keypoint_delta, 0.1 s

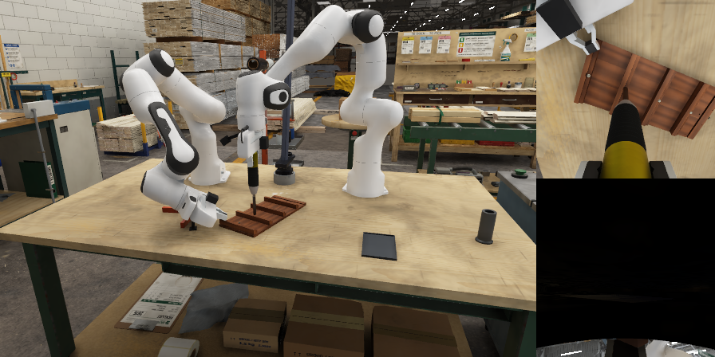R -159 499 1122, 86 50 13, -16 1 99, 0. L -56 319 1161, 1 100 0, 25 0 97, 35. Camera 538, -1 31 95, 100 2 0

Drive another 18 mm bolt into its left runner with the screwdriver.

R500504501500502500500502500 L501505500497499493501499508
